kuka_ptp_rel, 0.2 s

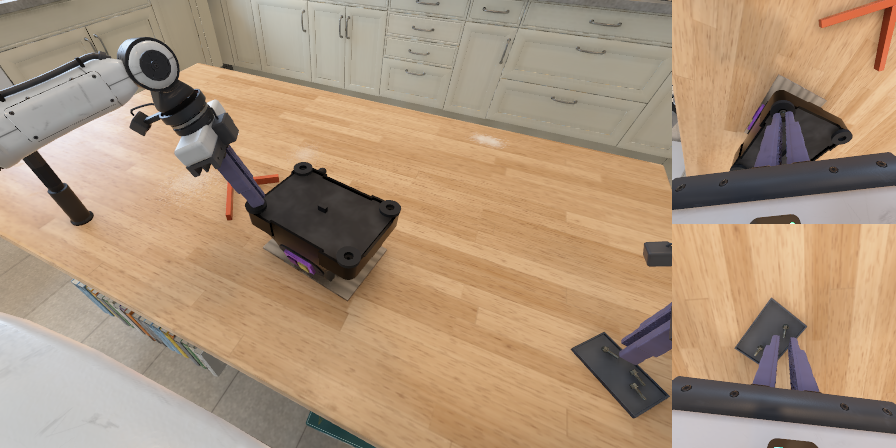R joints 66 45 -72 78 74 -87 134, 529 -312 43, -1 -1 -100, 97 -23 0, 16. L joints 53 70 -47 96 93 -82 -41, 485 358 151, 18 -32 -93, 88 48 1, 7. Torso joints 348. Base. Head 25 47. Camera 142 33 557, 62 29 -73, 42 -91 0

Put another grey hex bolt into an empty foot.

R: PTP_REL {A1 -0.98, A2 -1.20, A3 -0.38, A4 -1.36, A5 -0.75, A6 1.30, A7 -0.57}
L: GRIP(0.2)
